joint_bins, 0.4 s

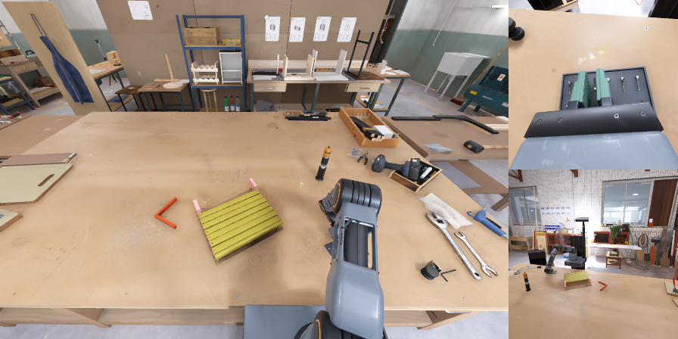R joints 18 64 84 -37 89 -21, 386 -226 789, -82 -37 -44, -41 91 0, 13. Torso joints 470. Base. Camera 25 167 1507, 76 1 -65, 1 -100 0

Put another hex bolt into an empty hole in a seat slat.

128 130 127 128 127 129 36 128 128 128 128
